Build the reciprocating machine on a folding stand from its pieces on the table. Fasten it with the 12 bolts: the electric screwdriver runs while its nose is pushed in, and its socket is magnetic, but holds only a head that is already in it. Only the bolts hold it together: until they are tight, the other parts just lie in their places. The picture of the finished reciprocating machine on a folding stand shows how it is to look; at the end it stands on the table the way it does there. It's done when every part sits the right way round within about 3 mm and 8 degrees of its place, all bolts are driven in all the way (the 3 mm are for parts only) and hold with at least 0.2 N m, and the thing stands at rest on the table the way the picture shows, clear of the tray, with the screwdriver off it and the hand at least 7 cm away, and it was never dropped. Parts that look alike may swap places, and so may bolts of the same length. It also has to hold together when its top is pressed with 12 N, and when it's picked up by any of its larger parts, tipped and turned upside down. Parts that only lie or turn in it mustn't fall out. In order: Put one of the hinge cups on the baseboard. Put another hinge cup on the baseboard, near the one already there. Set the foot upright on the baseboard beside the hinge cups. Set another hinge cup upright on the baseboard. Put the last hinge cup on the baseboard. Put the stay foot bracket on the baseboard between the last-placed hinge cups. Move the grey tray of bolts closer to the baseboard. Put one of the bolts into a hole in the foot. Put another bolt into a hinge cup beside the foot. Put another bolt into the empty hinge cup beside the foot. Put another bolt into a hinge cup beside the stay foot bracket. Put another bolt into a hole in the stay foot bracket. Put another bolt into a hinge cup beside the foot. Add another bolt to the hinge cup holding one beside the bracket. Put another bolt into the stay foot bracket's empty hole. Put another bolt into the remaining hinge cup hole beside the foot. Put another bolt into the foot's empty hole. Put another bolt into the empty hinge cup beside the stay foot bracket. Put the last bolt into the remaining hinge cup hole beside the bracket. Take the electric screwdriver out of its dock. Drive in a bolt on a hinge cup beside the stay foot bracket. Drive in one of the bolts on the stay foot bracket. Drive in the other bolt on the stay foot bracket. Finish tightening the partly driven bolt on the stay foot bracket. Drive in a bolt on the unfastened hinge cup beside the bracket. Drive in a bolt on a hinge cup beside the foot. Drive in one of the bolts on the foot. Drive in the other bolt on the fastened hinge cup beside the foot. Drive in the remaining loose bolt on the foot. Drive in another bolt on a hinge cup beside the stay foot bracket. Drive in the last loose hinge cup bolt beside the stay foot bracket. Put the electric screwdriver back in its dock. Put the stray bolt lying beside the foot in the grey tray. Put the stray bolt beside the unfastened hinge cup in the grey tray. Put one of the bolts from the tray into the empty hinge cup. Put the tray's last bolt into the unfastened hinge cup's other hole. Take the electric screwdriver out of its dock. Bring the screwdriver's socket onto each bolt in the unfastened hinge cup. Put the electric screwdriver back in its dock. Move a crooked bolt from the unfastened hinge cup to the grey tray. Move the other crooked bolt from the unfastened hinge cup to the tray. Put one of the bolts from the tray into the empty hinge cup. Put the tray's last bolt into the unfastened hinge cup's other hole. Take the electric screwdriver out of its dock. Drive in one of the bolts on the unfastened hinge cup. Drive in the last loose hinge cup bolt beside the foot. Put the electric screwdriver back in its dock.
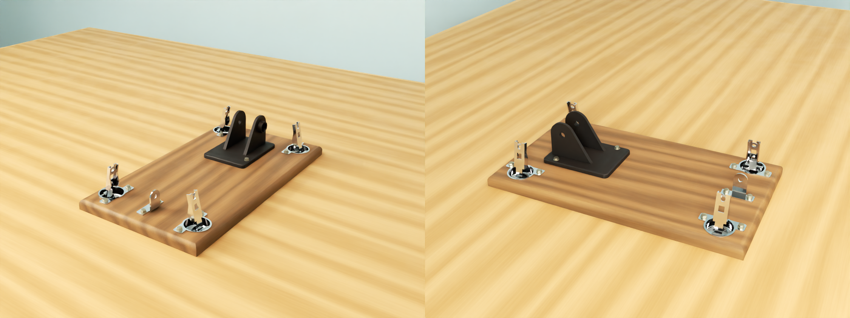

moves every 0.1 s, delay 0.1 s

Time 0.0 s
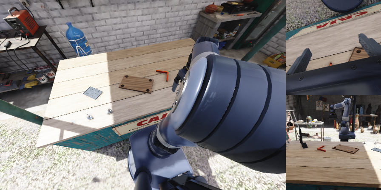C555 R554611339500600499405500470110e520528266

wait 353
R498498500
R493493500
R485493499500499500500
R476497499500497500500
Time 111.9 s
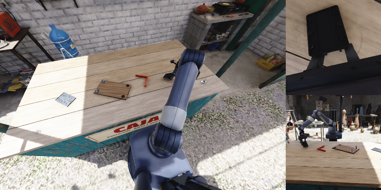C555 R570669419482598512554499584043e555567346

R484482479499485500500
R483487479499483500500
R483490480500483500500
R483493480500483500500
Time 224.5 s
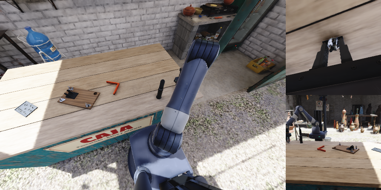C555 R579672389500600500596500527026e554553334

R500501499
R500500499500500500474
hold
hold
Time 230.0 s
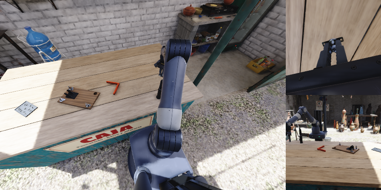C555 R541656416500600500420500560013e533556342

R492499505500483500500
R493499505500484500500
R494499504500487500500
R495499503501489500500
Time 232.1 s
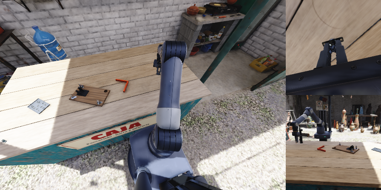C556 R531657418500600500403500523013e529559344

B500562499
B500565499
B501568500
B501570500
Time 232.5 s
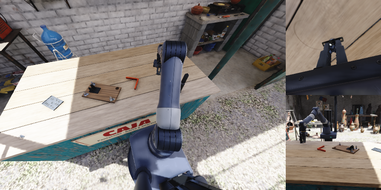C555 R533655422500600500403500523013e532557347

B500571499
B500572499
B500571500
B500571500
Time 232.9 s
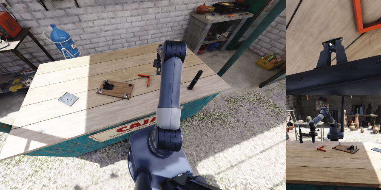C556 R528655421500600500402500522013e528557347

B500568500
B501566499
B501562499
B500559500
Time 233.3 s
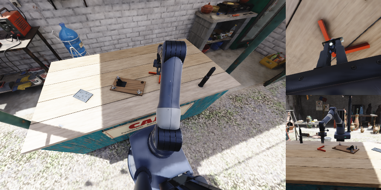C556 R534656419500600500403500524013e532559345

B500553500
B500548499
B500543499
B500537500
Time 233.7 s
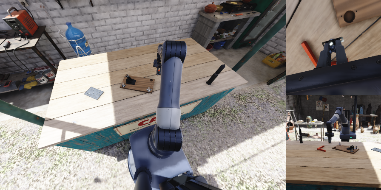C556 R533657419500600500403500523013e531559344

B501530500
B501523500
B500515500
B500508500
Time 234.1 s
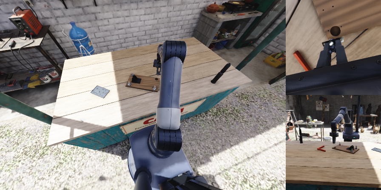C555 R536657419500600500403500524013e532559343

hold
hold
hold
hold
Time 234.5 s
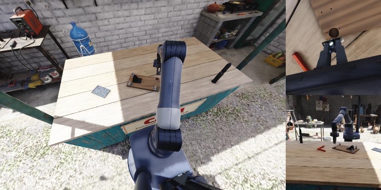C556 R536656419500600500403500524013e531558343

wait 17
R500501498
R498505496500499500500
R497510495
R497516496
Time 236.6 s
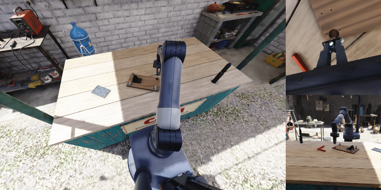C556 R535658418500600500403500523013e531558344

R499518498
R499516498
R500511499
hold
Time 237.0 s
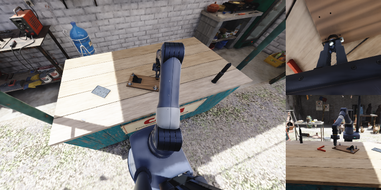C556 R535665417500600500403500523013e531561345

hold
hold
hold
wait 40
R500500499501500500500
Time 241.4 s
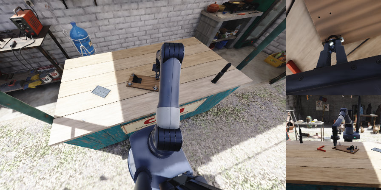C556 R535666418500600500403500523013e531562346

R500502498502500500500
R500503498503500499500
R500504499503500499500
R500504499
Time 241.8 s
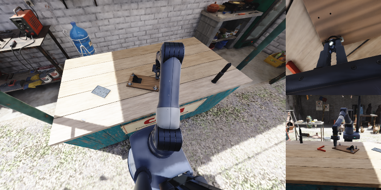C556 R535667417501600503403500523013e531561345

R501503499
R501502499
R500502499
hold
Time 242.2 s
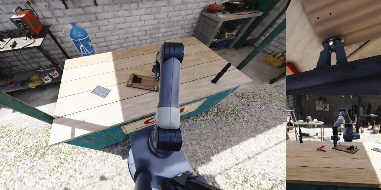C556 R535669417501600504403500523013e531561346

R500501499499500500500
hold
R500501499498500501500
R500501499498500501500
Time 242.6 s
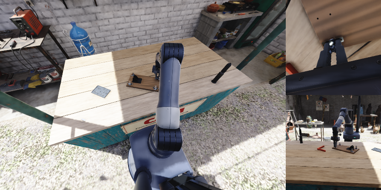C556 R535670417501600502403500523013e530562346

R500501499498500500500
R500502499498500500500
R500503499
R500504499
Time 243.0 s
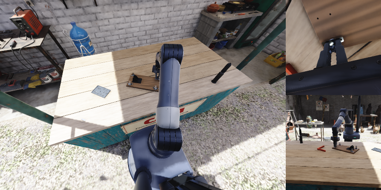C556 R535670418500600499403500523013e531564347

hold
R500503498499500501500
R500504498
R500504498
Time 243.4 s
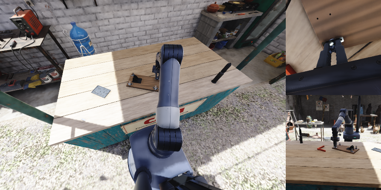C556 R535671418499600499403500523013e531564348

R500504498
R500504498
R500499499500500500500
hold
hold
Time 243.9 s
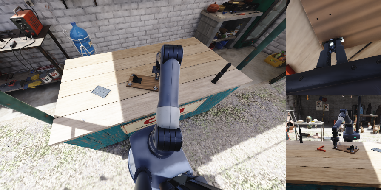C556 R535671418499600499403500523013e531564348

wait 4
R500499499
R500500499
R500501499
R500502498
R500503498499500500500
R500504498
R500505498
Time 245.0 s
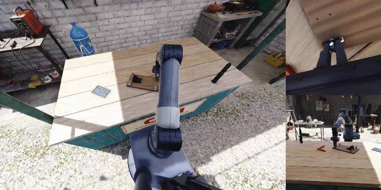C556 R535671418500600499403500523013e531564348

R500506498
R500507497498500501500
R500508497
R500509498
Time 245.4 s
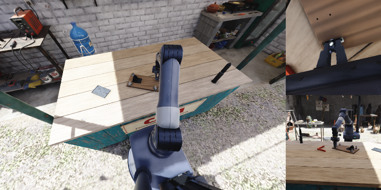C556 R535671418500600499403500523014e531565348

hold
hold
R500507499499500500500
hold
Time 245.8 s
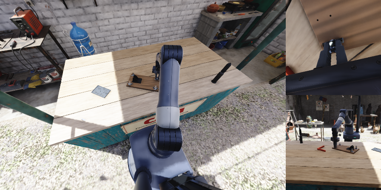C556 R535672417499600497403500523014e531565349

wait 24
R500506499
R500504499
R500501499
R500500499501500500514
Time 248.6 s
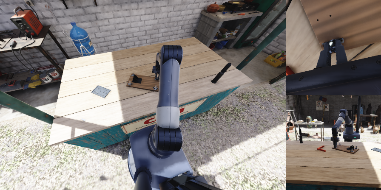C556 R535672417499600497403500523013e531566349

R500500499501500500507
hold
hold
R501499500
R501499502501500500500
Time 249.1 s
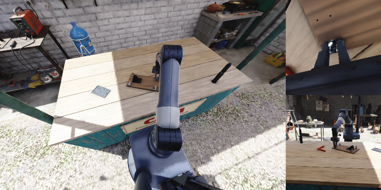C556 R535672417499600498403500523020e531565348

R502499504502500499500
R502500505
R501500503
R500501501501500500500
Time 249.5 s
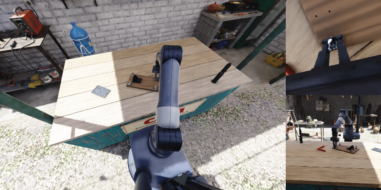C556 R535672419500600499403500523020e531566349

R500501500
R500502499
R500503499
R500503499
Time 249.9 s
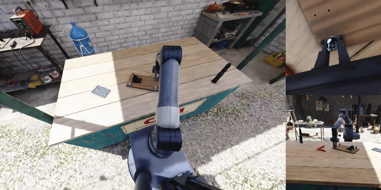C556 R535673419500600500403500523020e531566349

R500503498
R500505498
R500507498
R500508497
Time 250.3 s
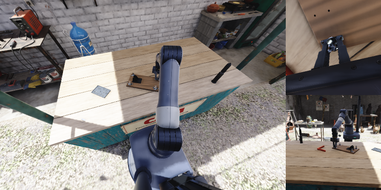C556 R535673419500600501403500523020e531566349

R499510497
R499511497
R499512496
R499513496
R499514496
R499515495
R500500500500500500500
R500500500499500500500
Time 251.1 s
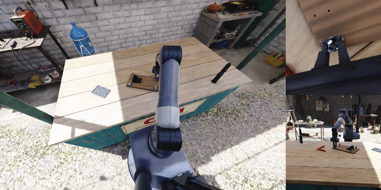C556 R535673420500600501403500523020e531566350

hold
hold
hold
hold
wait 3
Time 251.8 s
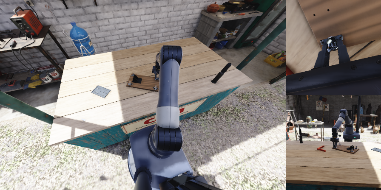C556 R535673419500600501403500523020e531566349

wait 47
R500500498499500500500
R500499498
R500498499
R500496499
R500493499
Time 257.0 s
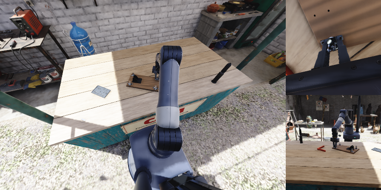C556 R535673419500600500403500523020e531566349

R500490499
R500488499
R500487499
R500484499
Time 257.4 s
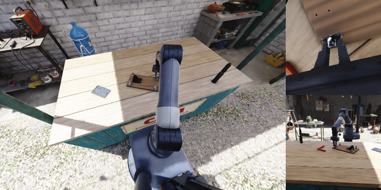C556 R535669419500600500403500523020e531565348

R501481500
R501479499
R496479496
R485480488500499500500
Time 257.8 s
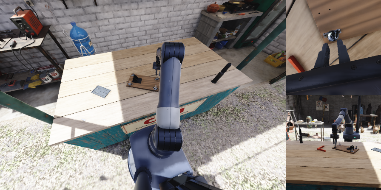C556 R535661419500600500403500523020e531561345

R474483480500497500500
R464487473500494500500
R460492470500492500500
R458495469500490501500
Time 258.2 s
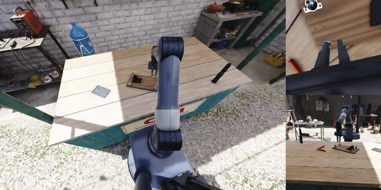C556 R522655410501600500401501517020e525552339

R457496468500489501534
R458497469500489500500
R457498469499488500500
R457499469499487500500
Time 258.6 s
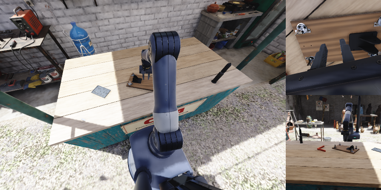C556 R504653397500600500400500500036e517545330

R458499469500487500500
R459499469500487501500
R459499469500487501500
R458499469500486500500
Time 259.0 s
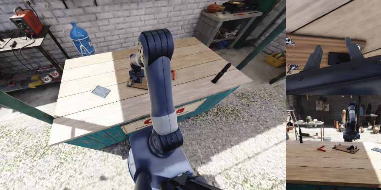C556 R485653384500600500402500480054e509541323

R459500470499486500500
R457500469499486501500
R457501469500486501500
R459501469500486500500
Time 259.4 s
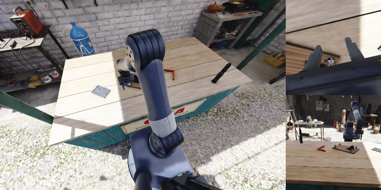C556 R466653371500600500408500460054e501539316

R459501469500486500500
R459501470500487501500
R458502469499486501500
R459502469499486501500
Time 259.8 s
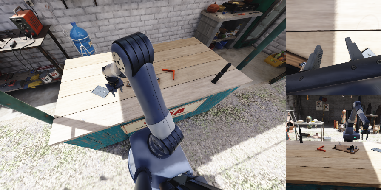C556 R448654357500600500419501442054e492539311

R459502470500486500500
R458502469500486500500
R458503469500486501500
R459503470500486501500
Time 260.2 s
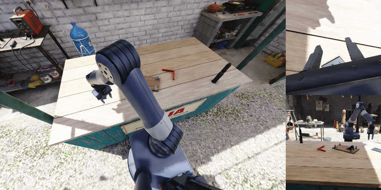C556 R430655344501600500433501426054e483542306

R459504469499486500500
R460504470499487500500
R458504469500487501500
R459505470500488501500
